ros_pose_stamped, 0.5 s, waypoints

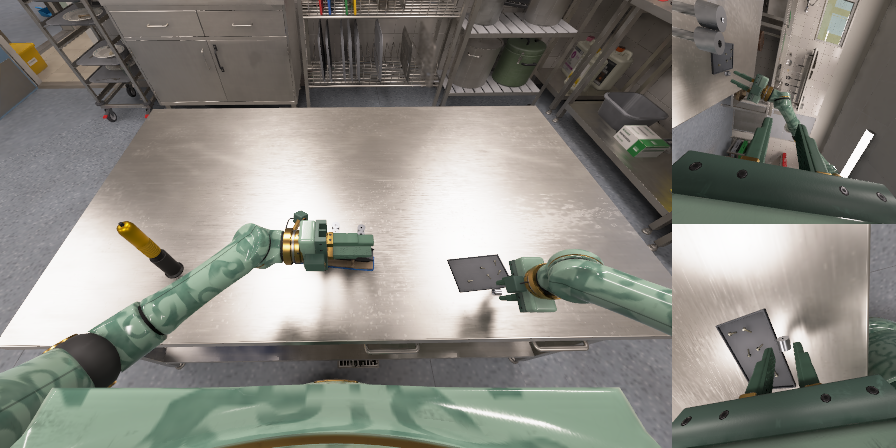R 358 -415 802, 25 1 -97, -97 1 -25, 26. L 370 -57 997, 0 -100 0, 0 0 100, 32. Base. Head 0 55. Camera 117 0 1431, 57 0 -82, 0 -100 0
right_pose: {position: {x: 0.3581, y: -0.4150, z: 0.8024}, orientation: {x: -0.700, y: 0.703, z: -0.086, w: 0.091}}
right_gripper: {position: 0.0257}
left_pose: {position: {x: 0.3698, y: -0.0569, z: 0.9969}, orientation: {x: 0.706, y: 0.002, z: -0.001, w: 0.708}}
left_gripper: {position: 0.0320}
base: {forward: 0.0000, left: 0.0000, turn_left: 0.000}
head: {pan: 0.000, tilt: 0.958}

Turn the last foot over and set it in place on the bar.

right_pose: {position: {x: 0.3651, y: -0.4148, z: 0.7751}, orientation: {x: -0.696, y: 0.707, z: -0.088, w: 0.088}}
left_pose: {position: {x: 0.3697, y: -0.0571, z: 0.9969}, orientation: {x: 0.707, y: 0.001, z: 0.000, w: 0.707}}
